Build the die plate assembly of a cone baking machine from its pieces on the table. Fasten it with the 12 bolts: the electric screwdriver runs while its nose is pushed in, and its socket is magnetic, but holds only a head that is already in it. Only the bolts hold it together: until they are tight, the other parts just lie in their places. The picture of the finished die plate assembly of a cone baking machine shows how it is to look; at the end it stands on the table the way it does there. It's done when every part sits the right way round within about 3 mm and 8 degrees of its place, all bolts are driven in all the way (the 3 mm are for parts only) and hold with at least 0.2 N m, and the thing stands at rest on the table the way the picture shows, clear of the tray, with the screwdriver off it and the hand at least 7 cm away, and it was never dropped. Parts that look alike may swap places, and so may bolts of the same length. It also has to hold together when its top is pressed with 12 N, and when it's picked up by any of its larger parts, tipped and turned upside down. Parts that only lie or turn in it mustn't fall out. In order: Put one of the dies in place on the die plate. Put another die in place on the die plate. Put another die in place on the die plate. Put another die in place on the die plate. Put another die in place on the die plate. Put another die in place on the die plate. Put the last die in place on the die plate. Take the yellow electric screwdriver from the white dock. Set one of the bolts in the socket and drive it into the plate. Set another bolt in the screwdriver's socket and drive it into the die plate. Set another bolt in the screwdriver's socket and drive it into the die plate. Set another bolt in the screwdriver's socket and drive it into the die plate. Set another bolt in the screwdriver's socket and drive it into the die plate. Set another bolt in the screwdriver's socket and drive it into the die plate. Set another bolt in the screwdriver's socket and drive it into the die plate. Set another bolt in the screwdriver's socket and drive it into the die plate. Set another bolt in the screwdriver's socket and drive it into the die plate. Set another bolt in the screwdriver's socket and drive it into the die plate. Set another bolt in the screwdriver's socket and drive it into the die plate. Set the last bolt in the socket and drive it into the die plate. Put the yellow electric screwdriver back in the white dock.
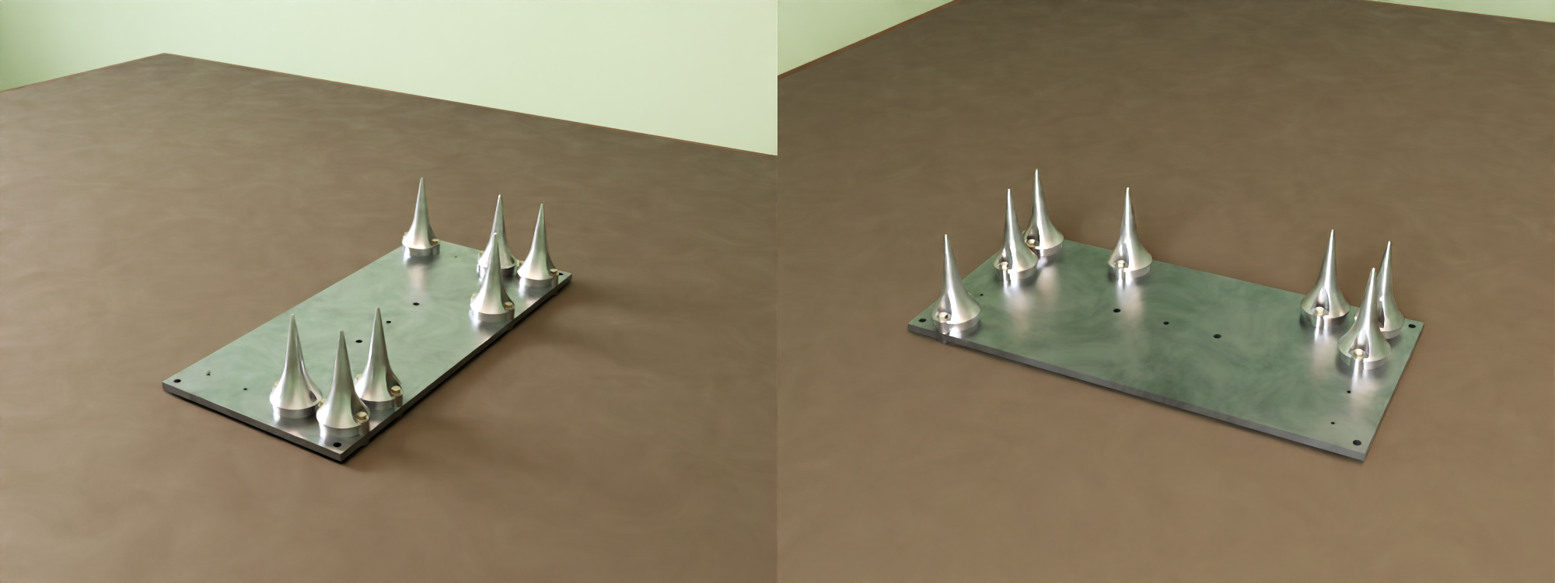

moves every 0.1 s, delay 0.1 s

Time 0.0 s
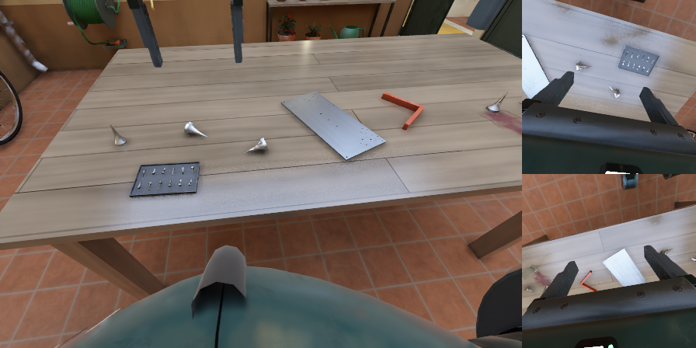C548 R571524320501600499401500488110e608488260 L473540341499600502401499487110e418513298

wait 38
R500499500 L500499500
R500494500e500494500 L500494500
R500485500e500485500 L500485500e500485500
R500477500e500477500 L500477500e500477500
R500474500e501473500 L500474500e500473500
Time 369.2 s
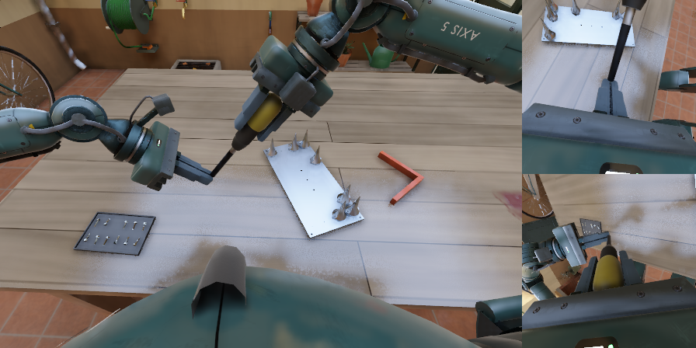C548 R489562326439579494579561509035e595535308 L472589323569572508512500401002e375541272

L500500500
hold
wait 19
L500500500500500500514
L500500500500500500507
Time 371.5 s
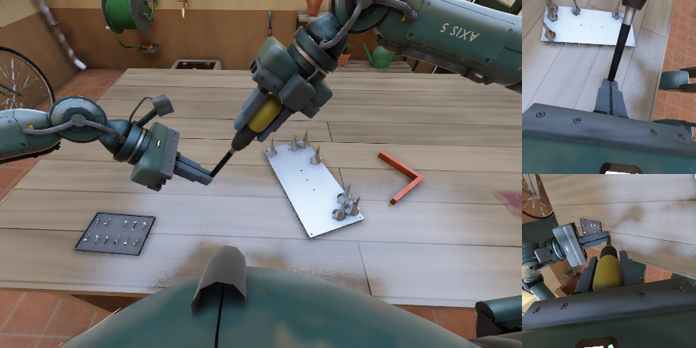C548 R489563326439579494579561509035e595535308 L471589323569572508512500401002e375542272

hold
hold
R501498500 L498500499
R504496501 L494502498498499500500
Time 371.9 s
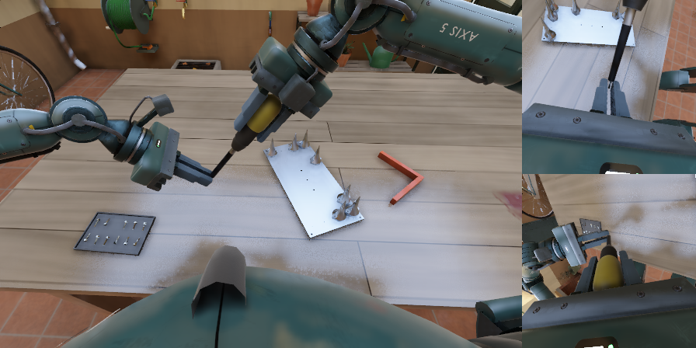C548 R489563326439579494579561509035e595535308 L471589323569572508512500401007e375541272

R510493500501500498500 L486505496495496502500
R518493499501500495500 L477509493492492505500
R527495498501500491500 L468514490488487509500e491490485
R536498497502500487500 L461518488483481512500
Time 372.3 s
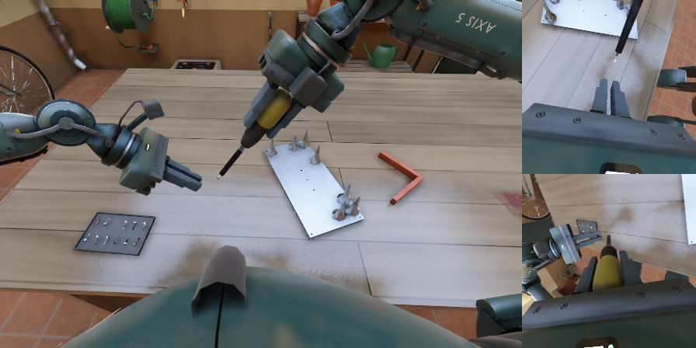C548 R496561325445583495583555510035e598533305 L462593320563578507523490403007e372541267

R543501496502500483500 L455521486481476515500
R549505495503500481500 L452523485481473516500
R551506495503500479500 L452522484482472517500
R552507494503500478500 L452523483483471517500
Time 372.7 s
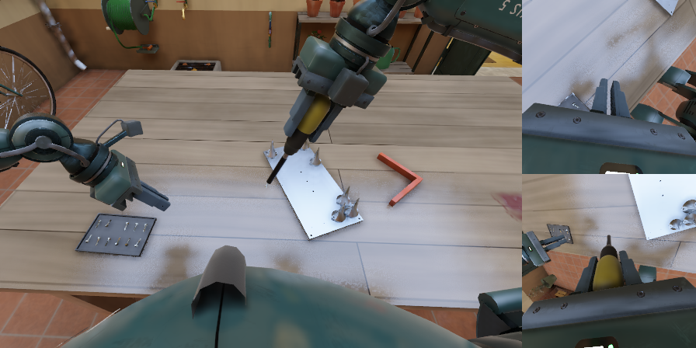C548 R513564324465594498593535511035e602530302 L446602315545589505556476420007e369539261

R548507494503500480500 L451523483486470518500
R543508495502500482500 L450523483488469518500
R535512496502500485500 L453523484490469517500e496498487
R525516497501500489500e507502493 L456523485493471516500
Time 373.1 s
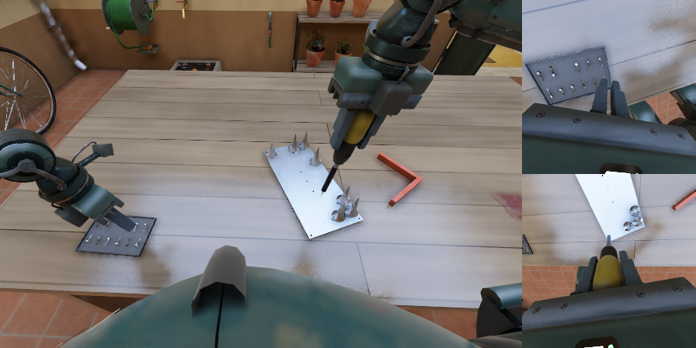C548 R534569321494600502599506512035e608528296 L423613308517599500591484463007e365538253

R516519498501500493500 L463520488495476515500
R507518499 L472518491497482511500
R502516500 L482515495498488507500
R500512500 L491511497499494504500
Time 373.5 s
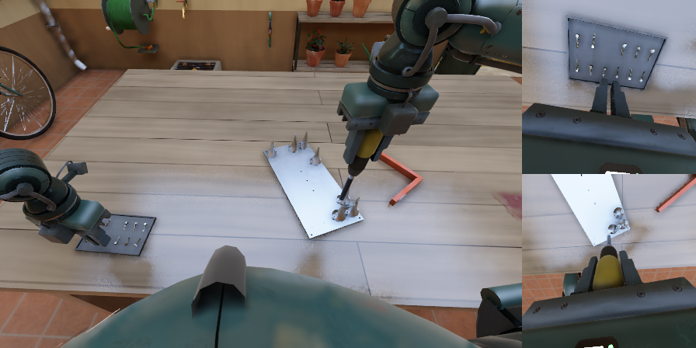C548 R538576321501600503599499512035e609529294 L412619304502600498599498489007e365538251

R500506500 L497507499
R500502500
hold
hold
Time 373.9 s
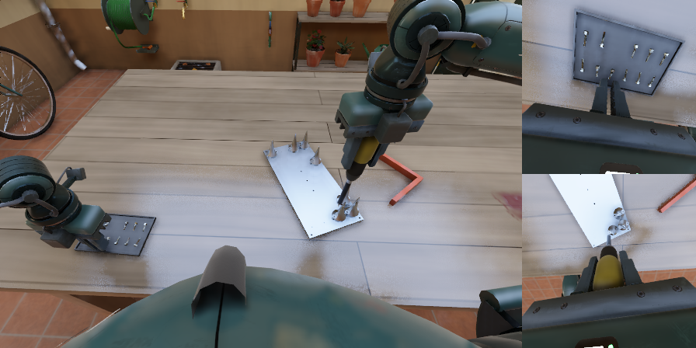C548 R538578321500600503599499512035e610531294 L410622304500600497600500492007e365539251

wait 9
R500500499
R501502499
R502507499
R502511499
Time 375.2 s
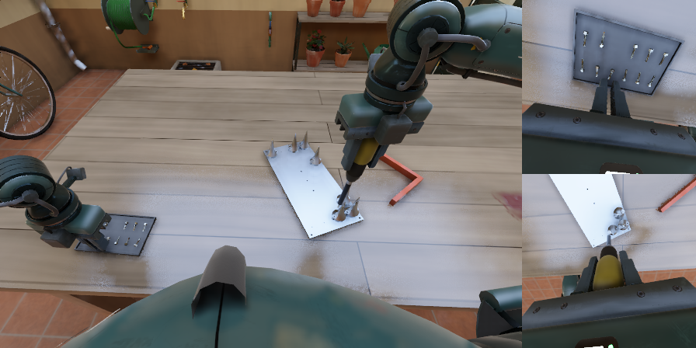C548 R538579320500600503599499512035e610531294 L410622304500600497600500491007e365539251

R501513499
R501513500500500501500
R501511500
R500508500
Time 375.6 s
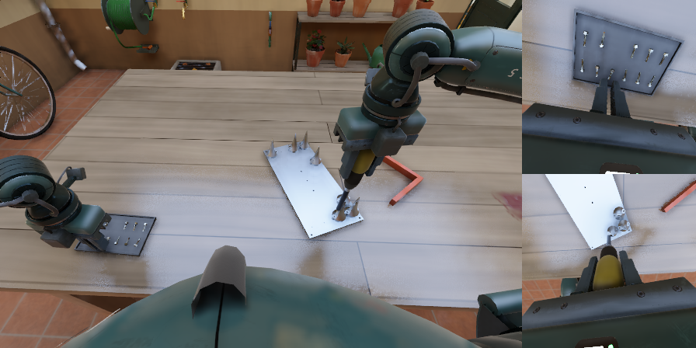C548 R539585320500600502599500512035e611533293 L410622304500600497600500491007e365539251

R499504500
hold
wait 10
R500500500
hold
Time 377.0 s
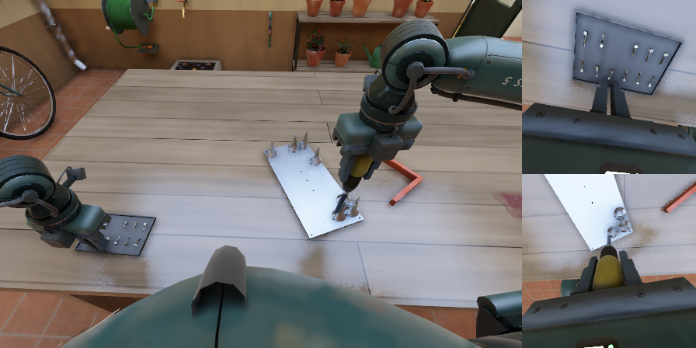C548 R539587320499600502599500512035e611535293 L410622304500600497600500491007e365539251

R500501500
R500502500
R500503500
R500502500
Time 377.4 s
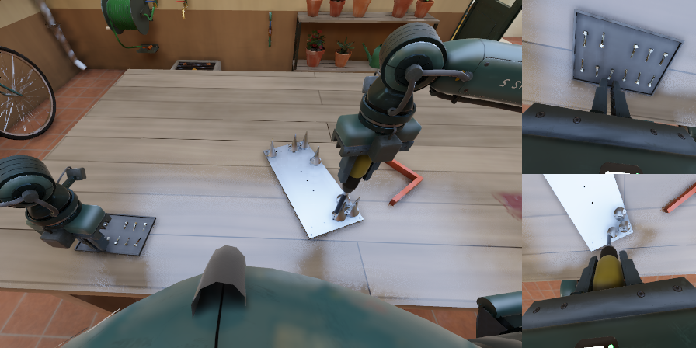C548 R539588320500600503599500512035e611535293 L410622304500600497600500491007e365539251

R500502500
R500502500
R500503500
R500503500
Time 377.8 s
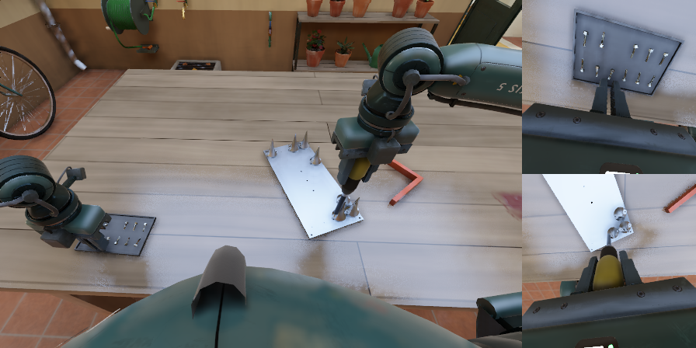C548 R539589320499600502599500512035e611535293 L410622304500600497600500491007e365539251

R500503500
R501503500
R501502500
R500501500
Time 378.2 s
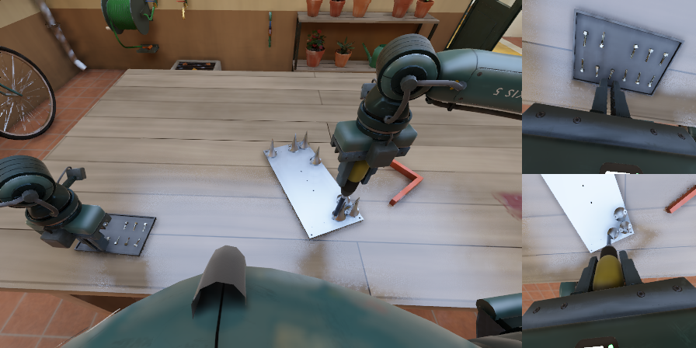C548 R539591320499600502599500512035e611536293 L410622304500600497600500491007e365539251

hold
R500500500500500499500
hold
hold
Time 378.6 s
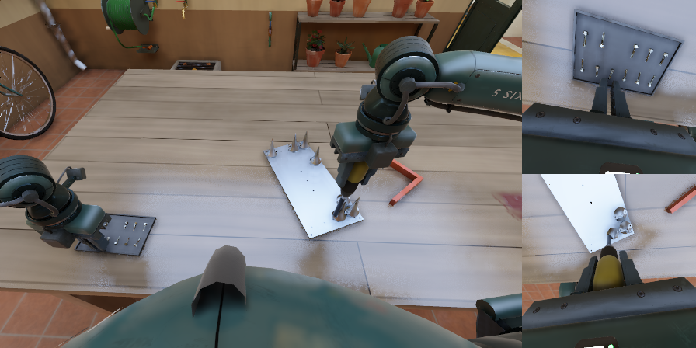C548 R539591320500600502599500512035e611536293 L410622304500600497600500491007e365539251

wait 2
R500500500
R500502500
R500503500
hold
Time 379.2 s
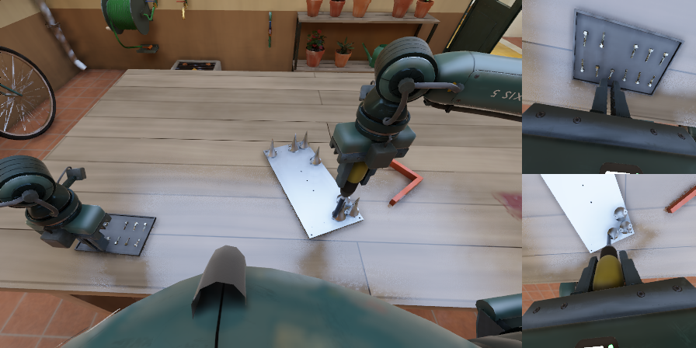C548 R539591321500600502599500512035e611536294 L410622304500600497600500491007e365539251

R501503500
R501504500
hold
hold
R500503500
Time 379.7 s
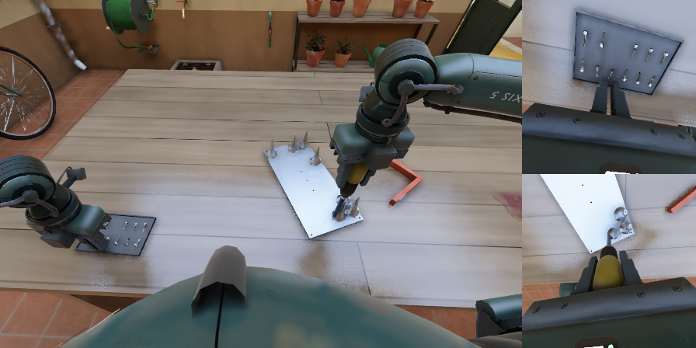C548 R539592321499600502599500512035e611537294 L410622304500600497600500491007e365539251

hold
R501504500
hold
hold
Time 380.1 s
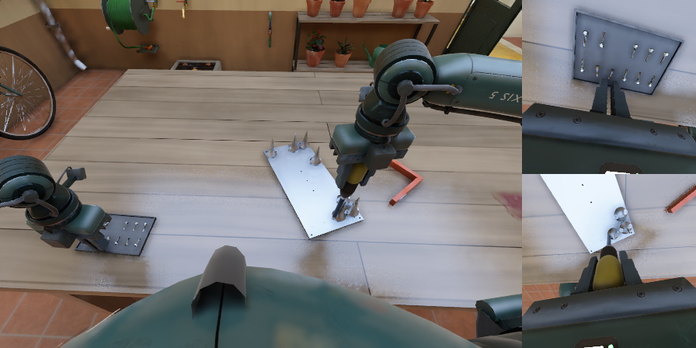C548 R539592321500600502599500512035e611537294 L410622304500600497600500491007e365539251

hold
hold
Re499518501
hold
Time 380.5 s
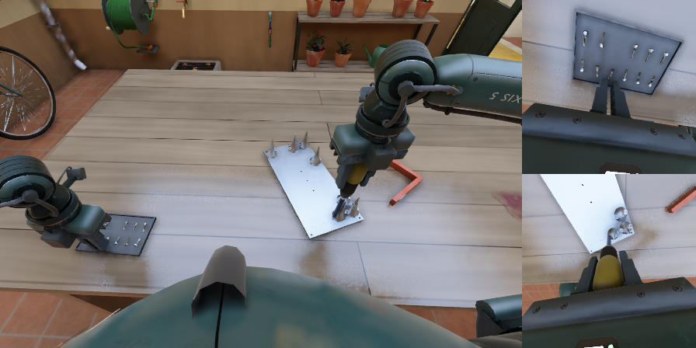C548 R539592321499600502599500512035e611537293 L410622304500600497600500491007e365539251

R501504500
hold
hold
R500504500
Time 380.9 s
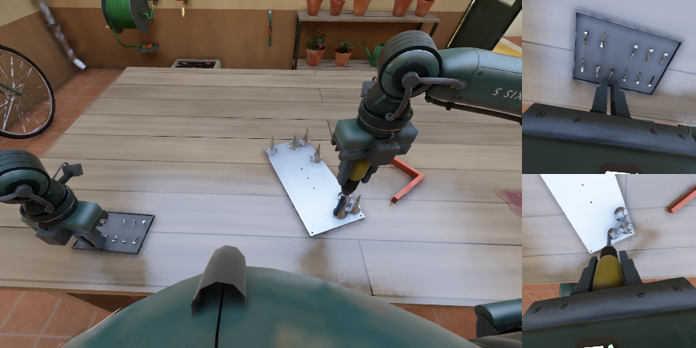C548 R539590321499600502599500512035e611539294 L410619304500600498600500491007e365538250

hold
L500501502
R501504500 L500502503
L501503504
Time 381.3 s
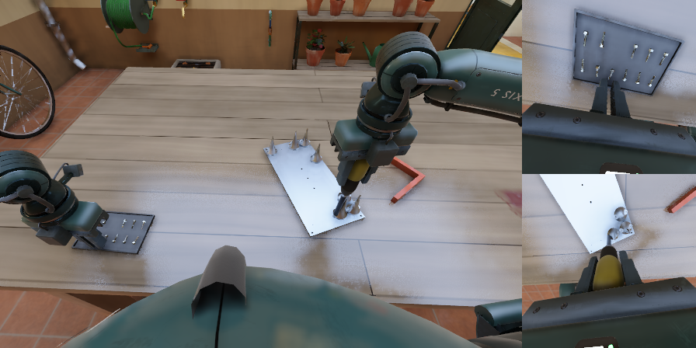C548 R539590321500600502599500512035e611539294 L410619304500600497600500491007e365538251

L501503504
L500504504
R501504500 L500505503
L500505501
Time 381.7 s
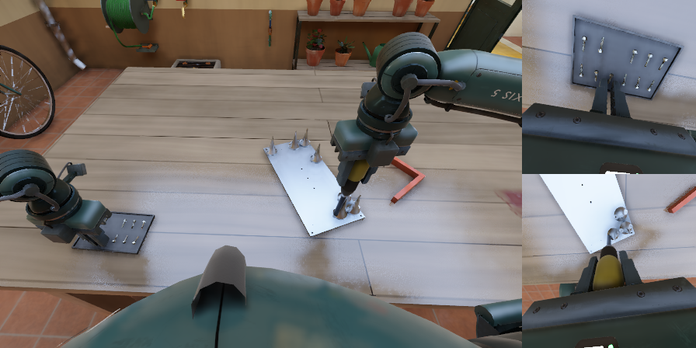C548 R539590321500600502599500512035e611539294 L410621306500600497600500491007e365539252

L500504500
hold
R500504500 L500502500
hold
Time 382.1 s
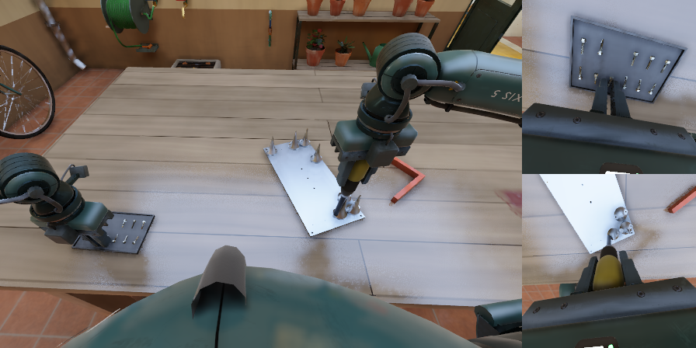C548 R539590321499600502599500512035e611539294 L410622306500600497600500491007e365539253

hold
R501504500
hold
hold
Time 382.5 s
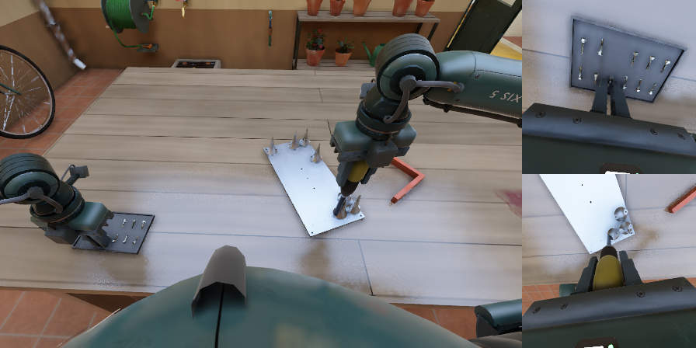C548 R539590321500600503599500512035e611539294 L410622306500600498600500491007e365539253

L500501500500500500497
R500504500
L500501500500500500497
hold
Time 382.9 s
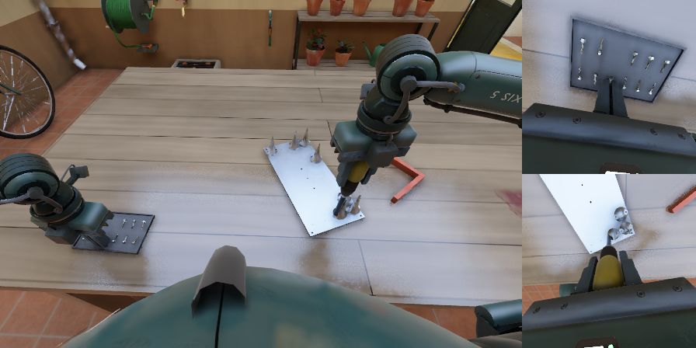C548 R539590321499600503599500512035e611539294 L410622306500600498600500491002e365539253

R501504500
hold
hold
hold
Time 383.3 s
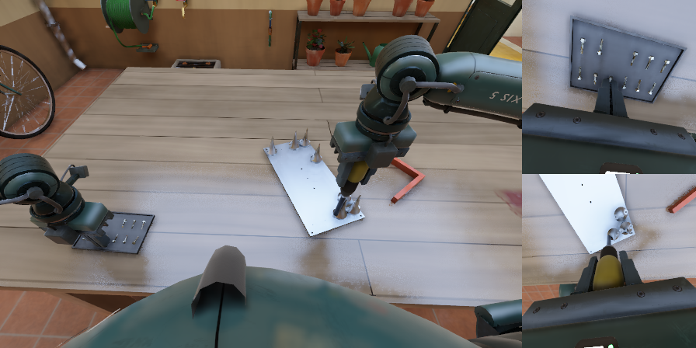C548 R539591321500600503599500512035e611539294 L410622306500600498600500491001e365539253

hold
R501504500
hold
hold
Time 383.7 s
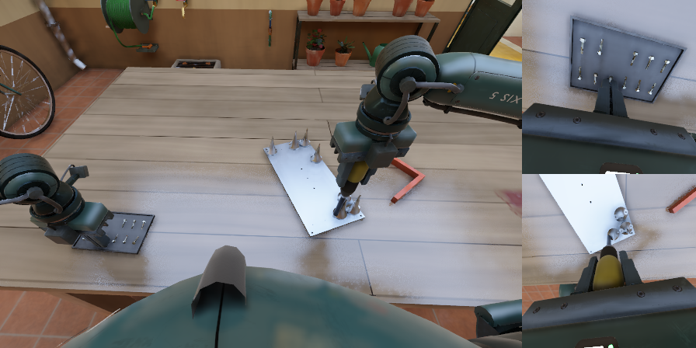C548 R539591321499600503599500512035e611539294 L410622306500600498600500491002e365539253

R500504500
hold
R501504500
R501504500
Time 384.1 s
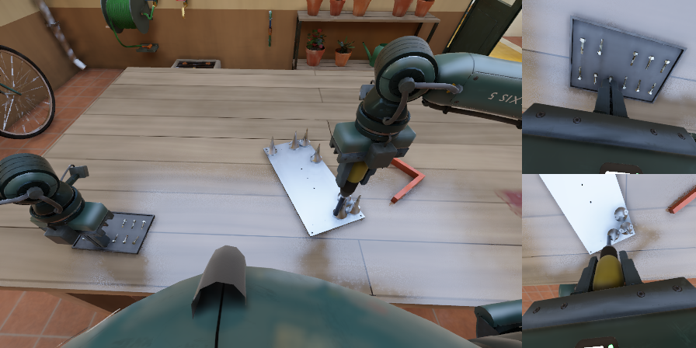C548 R539591321500600503599500512035e611539294 L410622306500600498600500491002e365539253

hold
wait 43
R501500500 L501498500
R501496499 L502494501500502499500
R501488499 L509488503501507496500
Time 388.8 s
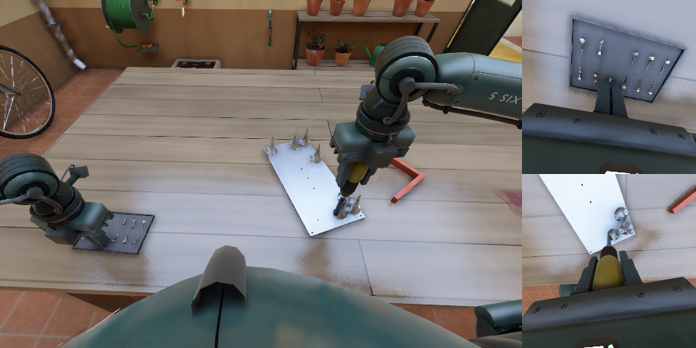C548 R539591321500600503599500512035e611539294 L411622306500600498600500491002e365539253

R501479499 L517484506502512493500
R500468500 L527481509503519490500
R498465500500500501500 L536479511505525486500
R491466501499500504500 L544479513508530483500
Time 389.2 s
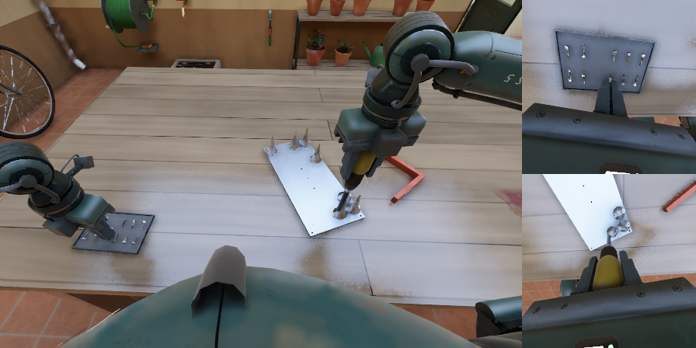C548 R539583320500600502599500512035e611536294 L417616308509600499596491475002e365538253

R482469502499500507500 L548480514510531482500e505498513
R471476504499500511500 L548481516512531482500
R461482505498500515500 L548480517514531482500
R452488505497500518500 L548480516517530483500
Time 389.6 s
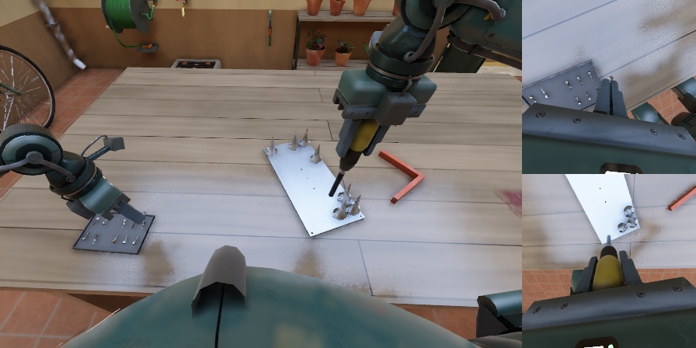C548 R532570321490600501599510512035e608533297 L436608313533594503572477434002e367538258

R446490507497500520500 L549479515519529483500
R444491507498500521500e483506514 L547479514520526484500
R444491506498500522500 L543478513519523485500e508506516
R449491505498500520500 L536479510516518488500
